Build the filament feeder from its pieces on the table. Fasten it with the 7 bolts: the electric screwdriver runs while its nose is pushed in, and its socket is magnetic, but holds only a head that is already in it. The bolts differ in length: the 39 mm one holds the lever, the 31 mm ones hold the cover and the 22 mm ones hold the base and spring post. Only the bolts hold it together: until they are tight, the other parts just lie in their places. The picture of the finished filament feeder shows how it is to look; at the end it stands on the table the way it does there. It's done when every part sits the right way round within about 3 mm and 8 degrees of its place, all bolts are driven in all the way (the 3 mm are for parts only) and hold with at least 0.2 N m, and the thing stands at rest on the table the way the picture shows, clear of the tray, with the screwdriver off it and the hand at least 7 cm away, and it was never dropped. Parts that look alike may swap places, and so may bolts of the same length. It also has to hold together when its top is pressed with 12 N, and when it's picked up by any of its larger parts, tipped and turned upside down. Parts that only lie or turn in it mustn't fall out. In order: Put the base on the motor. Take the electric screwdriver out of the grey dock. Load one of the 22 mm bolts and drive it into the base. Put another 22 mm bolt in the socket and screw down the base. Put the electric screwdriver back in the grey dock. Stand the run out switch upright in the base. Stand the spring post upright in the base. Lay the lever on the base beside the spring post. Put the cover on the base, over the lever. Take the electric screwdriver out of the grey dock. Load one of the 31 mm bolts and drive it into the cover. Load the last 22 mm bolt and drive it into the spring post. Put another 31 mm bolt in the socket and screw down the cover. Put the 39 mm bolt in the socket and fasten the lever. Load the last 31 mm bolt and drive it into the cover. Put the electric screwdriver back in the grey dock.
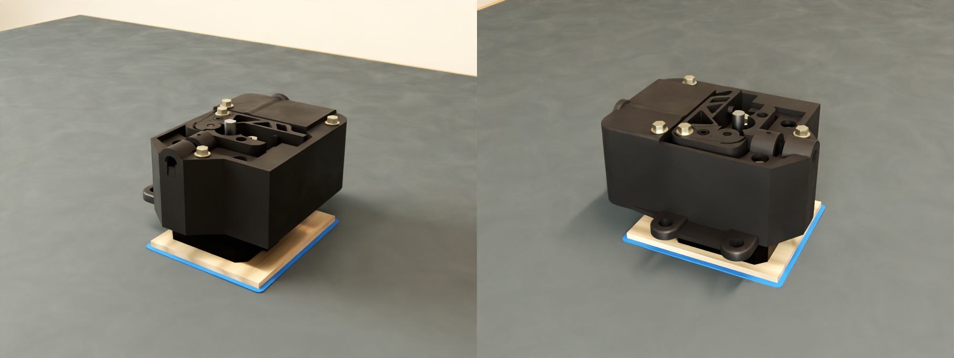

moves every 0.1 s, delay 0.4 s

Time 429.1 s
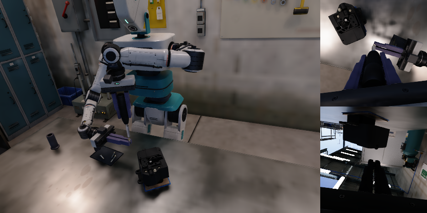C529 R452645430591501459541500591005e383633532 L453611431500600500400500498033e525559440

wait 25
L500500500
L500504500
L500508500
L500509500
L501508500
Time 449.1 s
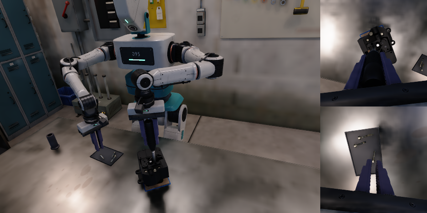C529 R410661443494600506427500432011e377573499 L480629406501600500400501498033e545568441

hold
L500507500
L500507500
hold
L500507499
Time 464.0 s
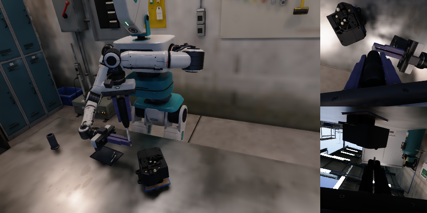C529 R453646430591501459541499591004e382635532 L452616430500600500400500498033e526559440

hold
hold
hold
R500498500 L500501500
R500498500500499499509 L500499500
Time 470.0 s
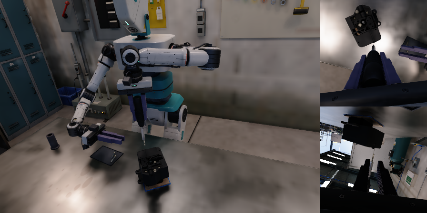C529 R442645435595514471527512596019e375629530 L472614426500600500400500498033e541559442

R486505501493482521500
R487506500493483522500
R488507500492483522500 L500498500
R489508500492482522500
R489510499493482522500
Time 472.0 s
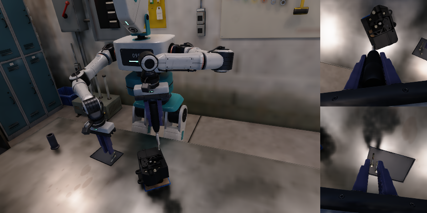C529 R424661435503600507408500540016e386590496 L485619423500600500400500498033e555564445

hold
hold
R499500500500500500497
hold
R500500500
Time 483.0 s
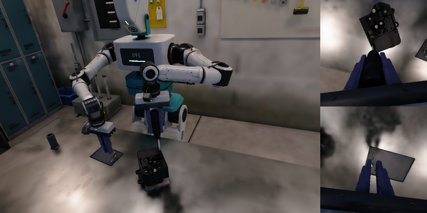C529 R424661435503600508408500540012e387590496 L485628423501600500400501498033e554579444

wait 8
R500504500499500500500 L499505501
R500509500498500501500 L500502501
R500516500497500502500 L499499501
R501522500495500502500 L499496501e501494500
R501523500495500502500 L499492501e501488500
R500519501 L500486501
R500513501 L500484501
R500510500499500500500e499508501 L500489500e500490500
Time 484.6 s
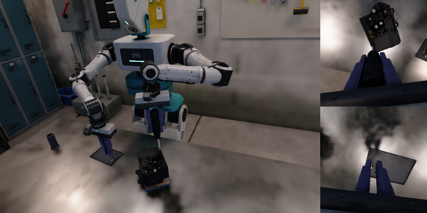C529 R424665435502600505408500540012e386592497 L485628423500600500400500498033e554579444

R499505500 L500493500
R496501502 L500496500
hold
hold
R500502500504500499500
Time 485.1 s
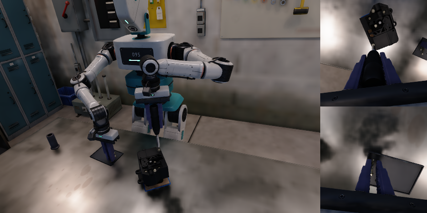C529 R424674435500600500408500540012e385596499 L485622423500600501400500498033e554573444

R500504500508500497500
R500503500506500497500
R500501501
hold
R500500500500500500500
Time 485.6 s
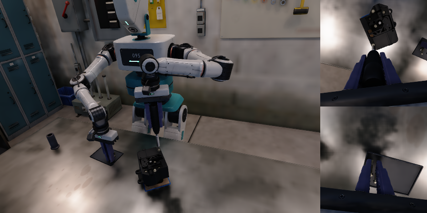C529 R423675436501600502408500540012e385597499 L485622423500600501400500498033e554573444

hold
R500500500500500500497
hold
hold
R500500500500500500497
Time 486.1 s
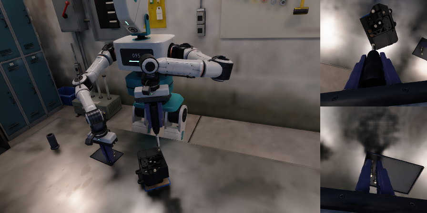C529 R423675436503600508408500540012e388597497 L485622423500600501400500498033e554573444

hold
hold
hold
hold
hold
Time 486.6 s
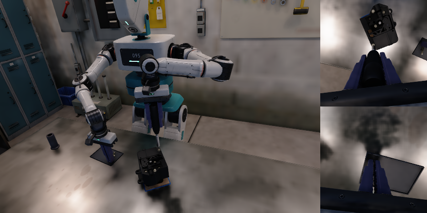C529 R423675436503600508408500540004e388597497 L485622423500600501400500498033e554573444

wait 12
R500496500 L500497501
R500491501 L499493503e499492500
R501485501501503497500 L495487507e497485500
R503481501503506492500 L491481511499500500500
R506481502505510487500 L486478517e489482498
R509481502506514483500 L482479524e486478498
R513484503507517480500 L482486525
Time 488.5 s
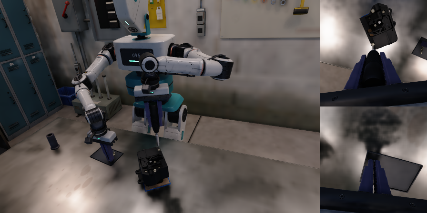C529 R423673436504600508409501541004e388596497 L484620424500600501400500498033e554571444

R515485504507517479500 L483493522
R520485503507517479500 L487499515
R524486504507517479500 L493503509
R526487504507517479500 L497503505
R526488504507517479500
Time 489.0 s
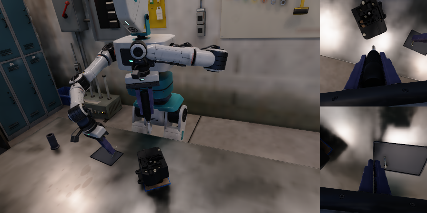C529 R428663437536592514425519563004e384596499 L475611435500600500400500498033e548562443

R528489504507517478500
R530490504507517478500
R532492502507517479500
R532493501507517479500
R531494500507517478500
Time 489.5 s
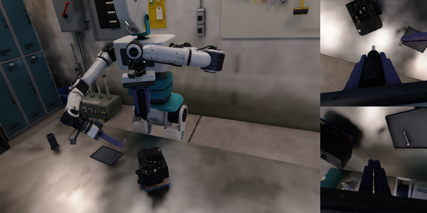C529 R441655439572569508460532586004e378605506 L472612438500600500400500498033e545562442

R529495499507517478500
R529496498507517479500
R527496496507517479500
R523497495507516480500
R519498495506514483500
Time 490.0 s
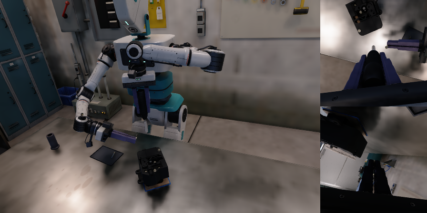C529 R458651440593534488503525597004e377622520 L472612438500600500400500498033e545562442

R513499495504510488500
R508499497502506492500
R503500498501504496500
L500499500
hold
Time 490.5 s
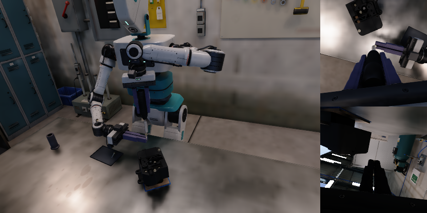C529 R471649438593505463537503593004e386638534 L472612438500600500400500498033e545562442

hold
hold
hold
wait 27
L500500500
L500504500
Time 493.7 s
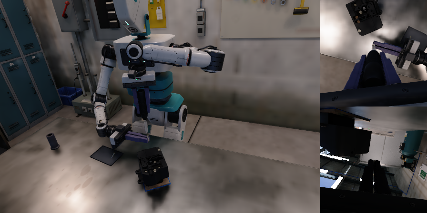C529 R472649438591500459541500591004e389641537 L472612438500600500400500498033e545562442

L501507500
R500499500 L501508500
L500508500
L500507500
L501508500
L501509500
L500510500
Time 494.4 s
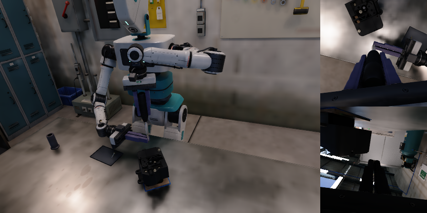C529 R472649438591501459541500591004e389641537 L472615438500600500400500498033e546564442

L500509501
L500506500
L500504500
L500504500
hold
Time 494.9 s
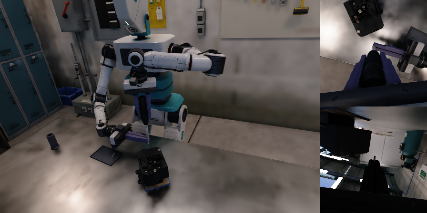C529 R472649438591501459541500591002e389640537 L472619438500600500400500498033e546566442

hold
L501502500
hold
L501502500500500499500
R500498500500500499496 L500501500
L500499501
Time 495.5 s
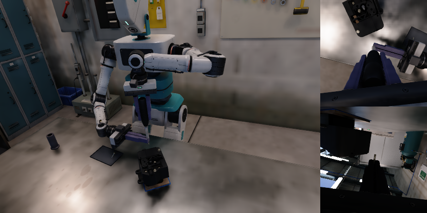C529 R472650438591501459541500591002e389640537 L472621438499600500400499498033e546567442

L500497501
R500498500499500499509 L500498500
hold
hold
hold
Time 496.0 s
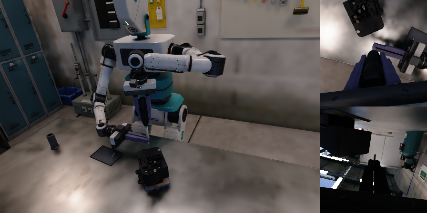C529 R472650438591501459541500591004e389640537 L472620438500600500400500498033e546566442

hold
hold
hold
hold
hold
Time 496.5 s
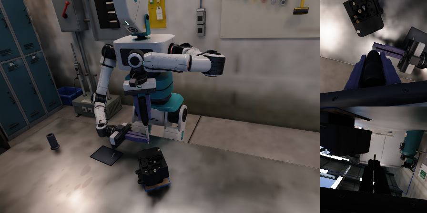C529 R472649438591500459541500591004e389641537 L472620438500600500400500498033e546566442

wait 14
R500500500500500500514
hold
hold
hold
hold
hold
hold
hold
hold
hold
hold
hold
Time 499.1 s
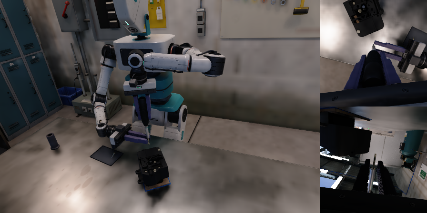C529 R472649438591500459541500591018e389641537 L472620438500600500400500498033e546566442

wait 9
R500500501 L500498500
R496500503 L500495498
R490500505 L499490495
R482499508499497502500 L497484489e496490500
R477498511497494506500 L495478482
R476497511495489512500 L494478472
R478496510493485518500 L493481464e487484501
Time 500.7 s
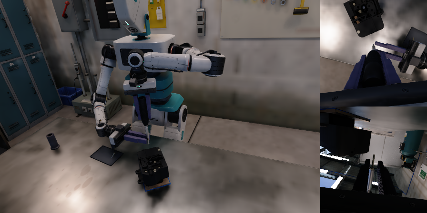C529 R471649438591501459541500591018e389641538 L472619437500600500400500498033e546566442

R477496507492482521500 L492489458
R476498506492481521500 L491498457e481494499
R474499505492481521500 L493511465500500500500
R474500504492482521500 L496520475
R474500503492482521500 L498519486
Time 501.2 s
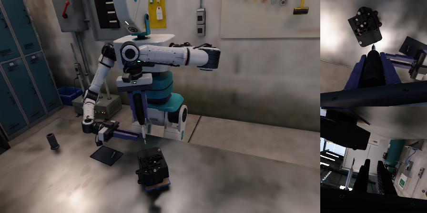C529 R459648443595518476522516596018e378633534 L470609423500600501400501498033e541560441

R475500503492481522500 L498511494
R475502502492481522500 L499505499
R475504500492482521500
R477506500492482521500
R478508500492482521500
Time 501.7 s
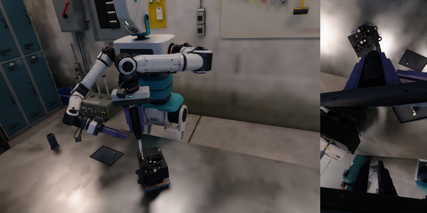C529 R444648445585552503477533592018e371616519 L468616408501600501400501498033e533561440

R479509500492482521500
R480510499491482522500
R484512499491482522500
R487514499492482521500
R491515499493483519500
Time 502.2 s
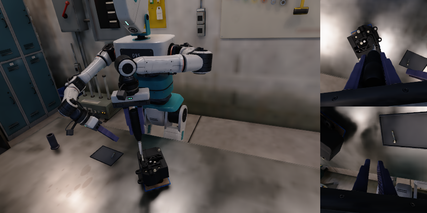C529 R431651445554583516435529570018e373601507 L467617408501600501400501498033e533562440

R494514499493486517500
R497510500495490512500
R499506501497494507497
R499503501499497503496
R500501500500499501509
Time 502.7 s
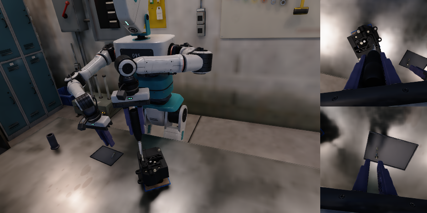C529 R424659444513598512409507540018e377593502 L467617408501600501400501498033e533562440

R500500500
R500500500500500500497
hold
hold
hold
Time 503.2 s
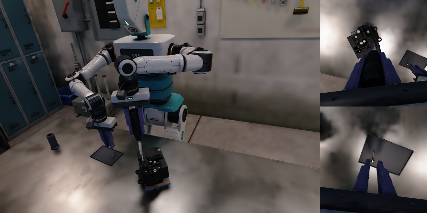C529 R423661444503600508405500532014e379593501 L467617408501600501400501498033e533562440

hold
hold
hold
hold
hold
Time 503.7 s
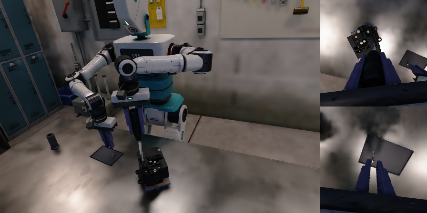C529 R423661444503600508405500532014e379593501 L467617408501600501400501498033e533562440

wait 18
L500498500
L500497501
L501497502
L501499502
L500501501
L500502500
L500502500
L500503500
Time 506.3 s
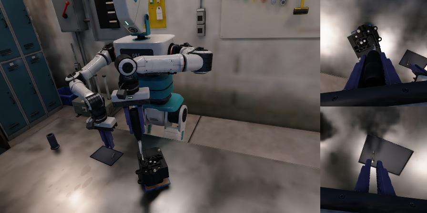C529 R423661444503600508405500532014e379593501 L468616408501600501400501498033e534561440

L500504500
L500505500
L500505500
L500504500
L500503500
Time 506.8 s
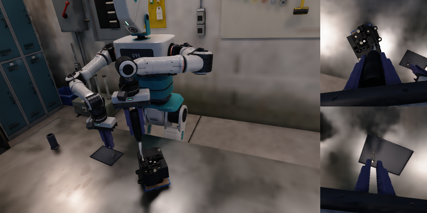C529 R423661444503600508405500532014e379593501 L468618408501600501400501498033e534562440

L500504500
L500504500
L500504500
L500503501
L500503501
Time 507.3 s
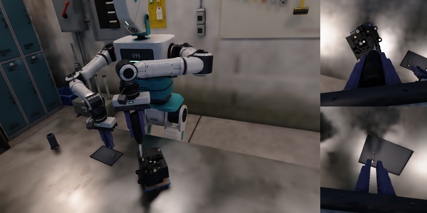C529 R423661444503600508405500532014e379593501 L467621408501600501400501498033e534564440

L500503501
L500503500
hold
L500500501
L500499501
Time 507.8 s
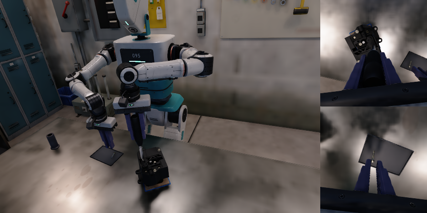C529 R423661444503600508405500532014e379593501 L467624408501600501400501498033e534565440

hold
L500499500
hold
hold
hold
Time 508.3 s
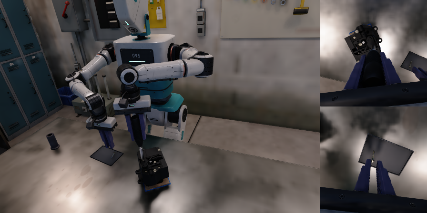C529 R423661444503600508405500532014e379593501 L467624409501600500400501498033e535565440

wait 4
L500502500
L500504501
L500506501
L500507500
hold
L501506500
L500506501
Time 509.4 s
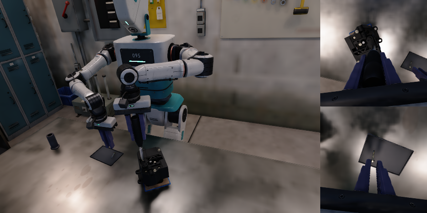C529 R423661444503600508405500532014e379593501 L467625409501600500400501498033e534565440

L500507501
hold
L500507500
L500508500
hold
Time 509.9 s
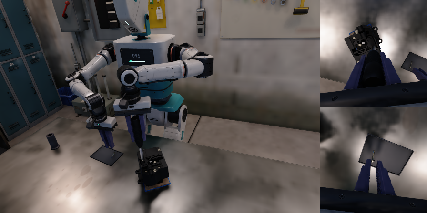C529 R423661444503600508405500532014e379593501 L467626409501600500400501498033e535566440

hold
L501508501
hold
hold
hold
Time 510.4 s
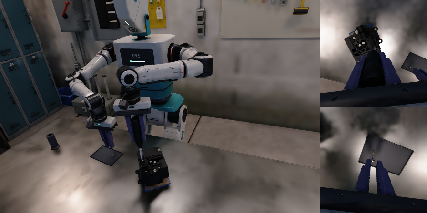C529 R423661444503600508405500532014e379593501 L467626408501600500400501498033e534566440

L500508501
hold
hold
L500508500
hold
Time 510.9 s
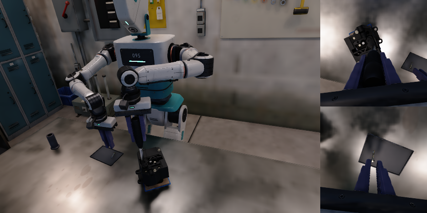C529 R423661444503600508405500532014e379593501 L467626408501600500400501498033e535566440

L500508501
hold
L501508501
hold
L500508501
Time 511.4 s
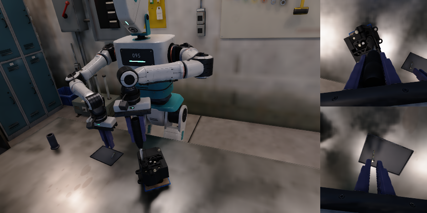C529 R423661444503600508405500532014e379593501 L467627408501600500400501498033e534566440

L500508501
hold
hold
L500508501
L500508501
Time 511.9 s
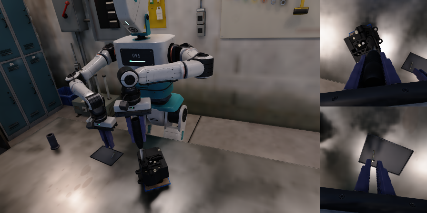C529 R423661444503600508405500532014e379593501 L467627409501600500400501498033e535566440

hold
L500508501
hold
hold
hold
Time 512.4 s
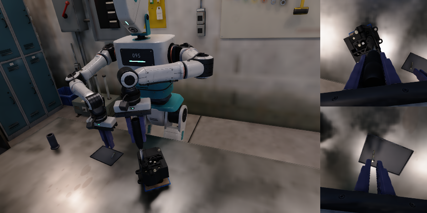C529 R423661444503600508405500532014e379593501 L467627408501600500400501498033e535567439

L500508501
Le498527499
Re500500500
Le500511499
hold
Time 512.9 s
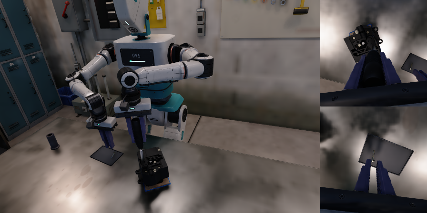C529 R423661444503600508405500532014e379593501 L467627408501600500400501497033e535567439

hold
hold
hold
hold
L500509501
